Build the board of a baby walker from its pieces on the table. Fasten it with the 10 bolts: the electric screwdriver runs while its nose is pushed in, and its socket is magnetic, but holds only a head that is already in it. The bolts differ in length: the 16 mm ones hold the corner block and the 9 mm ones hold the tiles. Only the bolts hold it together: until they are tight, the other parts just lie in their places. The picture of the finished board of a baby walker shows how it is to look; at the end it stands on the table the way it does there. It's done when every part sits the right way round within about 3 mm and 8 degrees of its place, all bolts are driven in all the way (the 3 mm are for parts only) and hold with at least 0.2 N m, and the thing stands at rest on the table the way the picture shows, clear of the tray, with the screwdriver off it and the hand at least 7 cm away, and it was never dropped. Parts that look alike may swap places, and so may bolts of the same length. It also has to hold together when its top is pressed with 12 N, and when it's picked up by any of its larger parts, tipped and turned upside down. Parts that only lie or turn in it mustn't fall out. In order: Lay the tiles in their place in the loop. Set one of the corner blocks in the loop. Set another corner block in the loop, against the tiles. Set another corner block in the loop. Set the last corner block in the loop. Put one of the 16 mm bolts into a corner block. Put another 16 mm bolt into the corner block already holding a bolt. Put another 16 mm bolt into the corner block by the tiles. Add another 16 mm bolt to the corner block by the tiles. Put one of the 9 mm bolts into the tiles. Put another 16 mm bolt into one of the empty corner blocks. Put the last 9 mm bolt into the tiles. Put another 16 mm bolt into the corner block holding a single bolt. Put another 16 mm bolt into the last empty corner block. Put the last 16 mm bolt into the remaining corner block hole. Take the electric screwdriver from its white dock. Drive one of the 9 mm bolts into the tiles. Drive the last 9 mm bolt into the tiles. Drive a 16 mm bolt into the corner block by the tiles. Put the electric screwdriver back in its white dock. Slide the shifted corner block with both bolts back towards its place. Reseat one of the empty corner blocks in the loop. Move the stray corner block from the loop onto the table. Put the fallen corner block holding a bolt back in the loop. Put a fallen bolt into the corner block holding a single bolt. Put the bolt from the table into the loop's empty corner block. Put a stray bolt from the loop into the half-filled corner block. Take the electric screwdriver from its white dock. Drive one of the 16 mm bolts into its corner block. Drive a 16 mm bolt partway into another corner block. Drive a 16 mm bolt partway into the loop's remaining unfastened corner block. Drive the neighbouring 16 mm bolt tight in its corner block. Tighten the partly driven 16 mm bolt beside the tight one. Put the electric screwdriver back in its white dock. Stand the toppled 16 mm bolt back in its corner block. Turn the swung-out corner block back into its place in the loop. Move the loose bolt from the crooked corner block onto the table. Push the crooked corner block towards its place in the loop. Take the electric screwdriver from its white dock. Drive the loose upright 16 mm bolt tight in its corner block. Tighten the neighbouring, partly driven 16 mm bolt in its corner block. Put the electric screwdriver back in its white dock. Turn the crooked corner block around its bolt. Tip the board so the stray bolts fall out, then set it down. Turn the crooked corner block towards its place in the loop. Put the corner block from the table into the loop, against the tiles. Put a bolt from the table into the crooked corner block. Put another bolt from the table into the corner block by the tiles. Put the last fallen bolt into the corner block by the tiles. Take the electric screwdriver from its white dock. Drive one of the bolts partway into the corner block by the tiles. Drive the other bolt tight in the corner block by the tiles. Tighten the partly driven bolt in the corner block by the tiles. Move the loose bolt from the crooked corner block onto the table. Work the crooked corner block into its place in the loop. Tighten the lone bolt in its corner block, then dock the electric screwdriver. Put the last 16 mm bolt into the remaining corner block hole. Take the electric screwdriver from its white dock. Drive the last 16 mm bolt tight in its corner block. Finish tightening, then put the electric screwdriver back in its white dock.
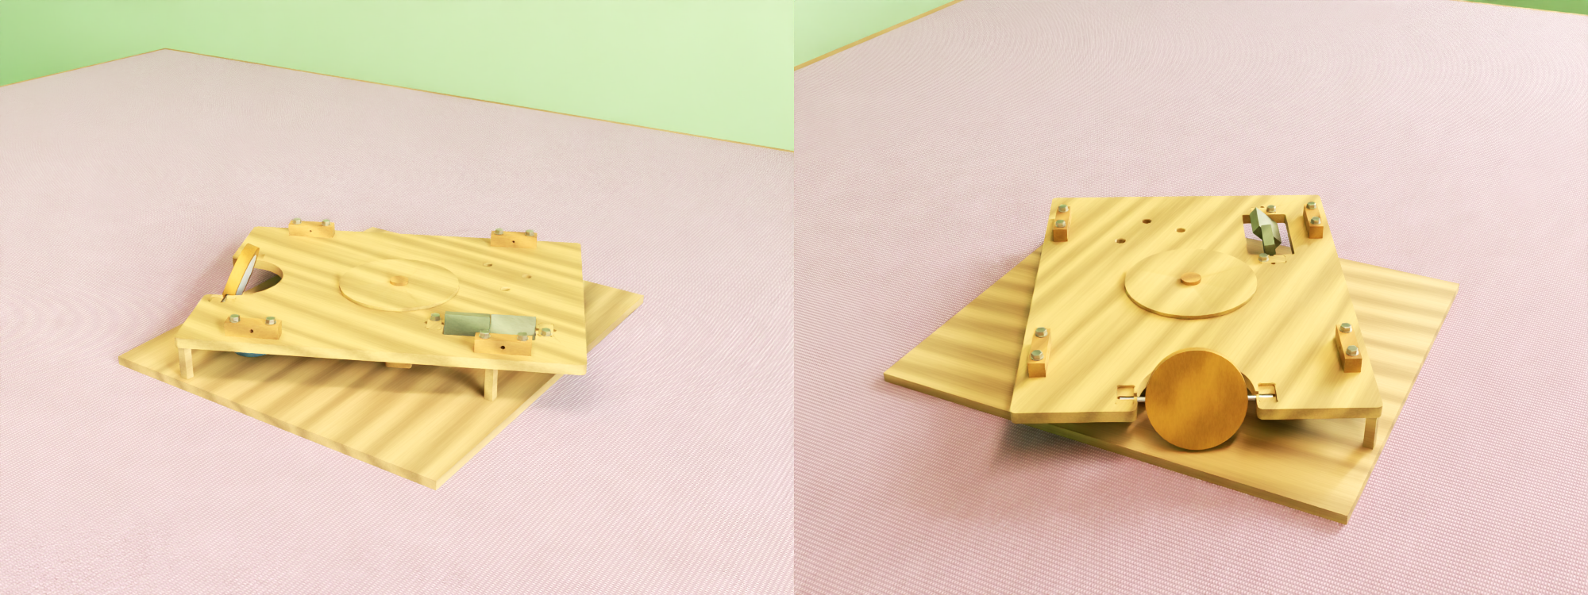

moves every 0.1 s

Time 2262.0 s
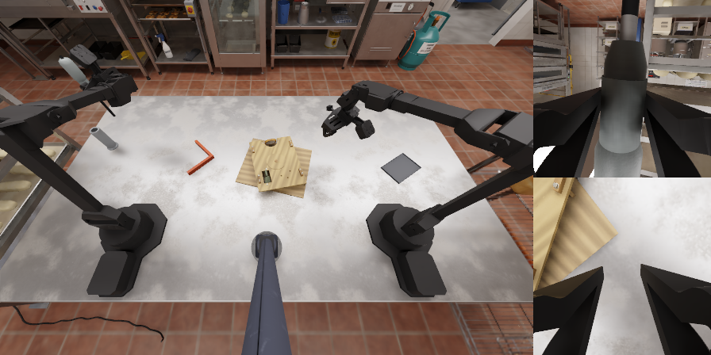C560 R556635370487597518574498567030 L335604401406520527473502404029 E500560

L557488537503518501500
L558487534503518501500
L559486532504518501500
L560486529504518501500
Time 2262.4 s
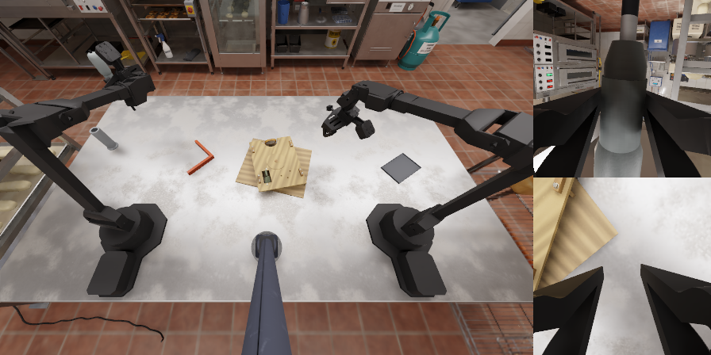C560 R556635370487597518574498567030 L353604411413520544455503411029 E500560

L562487527504518501500
L564487525503517501500
L565487523503517501500
L566487521504517501500
